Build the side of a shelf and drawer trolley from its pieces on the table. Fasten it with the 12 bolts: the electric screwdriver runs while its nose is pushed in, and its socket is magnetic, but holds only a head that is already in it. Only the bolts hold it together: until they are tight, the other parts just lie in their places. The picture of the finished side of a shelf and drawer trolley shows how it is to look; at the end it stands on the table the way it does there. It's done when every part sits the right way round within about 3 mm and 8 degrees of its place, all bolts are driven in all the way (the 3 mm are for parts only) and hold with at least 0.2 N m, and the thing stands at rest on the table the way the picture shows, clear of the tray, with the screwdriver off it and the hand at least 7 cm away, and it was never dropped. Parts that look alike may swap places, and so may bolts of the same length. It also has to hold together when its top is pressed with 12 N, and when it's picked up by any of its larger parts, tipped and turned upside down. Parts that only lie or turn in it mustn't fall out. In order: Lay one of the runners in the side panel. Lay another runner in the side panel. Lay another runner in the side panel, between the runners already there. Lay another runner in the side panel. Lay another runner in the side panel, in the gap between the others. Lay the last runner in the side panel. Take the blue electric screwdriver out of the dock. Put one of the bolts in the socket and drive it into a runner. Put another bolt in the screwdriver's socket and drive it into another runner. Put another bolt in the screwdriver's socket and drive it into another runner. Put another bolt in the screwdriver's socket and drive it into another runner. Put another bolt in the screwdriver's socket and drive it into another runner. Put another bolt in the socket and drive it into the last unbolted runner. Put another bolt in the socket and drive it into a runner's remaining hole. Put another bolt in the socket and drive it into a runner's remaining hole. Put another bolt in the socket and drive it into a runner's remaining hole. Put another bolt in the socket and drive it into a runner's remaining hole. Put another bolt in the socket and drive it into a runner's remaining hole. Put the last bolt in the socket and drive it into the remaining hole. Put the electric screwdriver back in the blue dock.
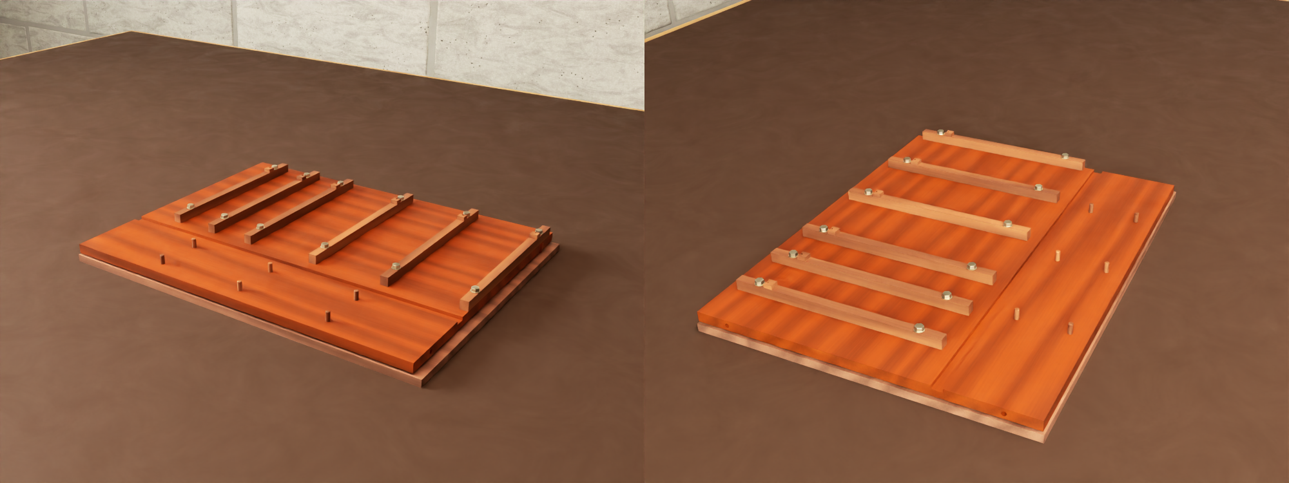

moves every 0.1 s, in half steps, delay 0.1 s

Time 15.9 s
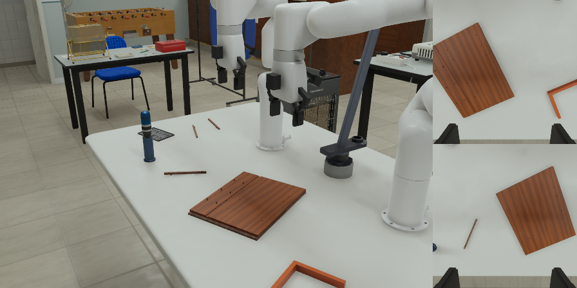C523 R510583571500600500548500412089e550531669 L544592511500600500548500412089e650532498

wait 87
L502502496500496500467
L504508483500482500500
L503514468500464500500
L503518455500448500500
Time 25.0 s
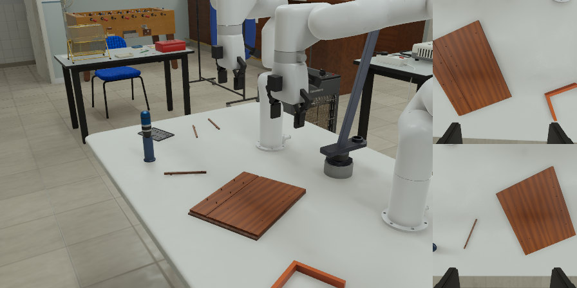C523 R510583571500600500548500412089e550531669 L544593509500600500555500417081e651532498

L502520445500438500500
L507522438500434500500
L510522438500436500500
L508520440500436500500
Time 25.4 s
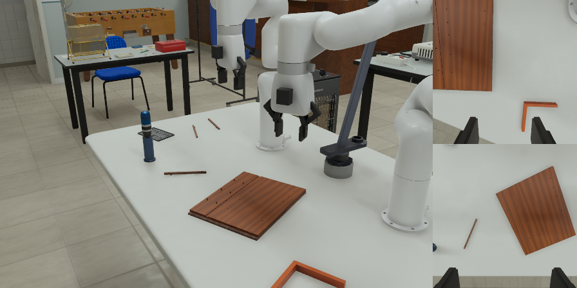C523 R510583571500600500548500412089e550531669 L545597497500600500586500449056e652532500

L507522441500434500500
L507522441498434501500
L505522439498434501500
L505524439500434500500
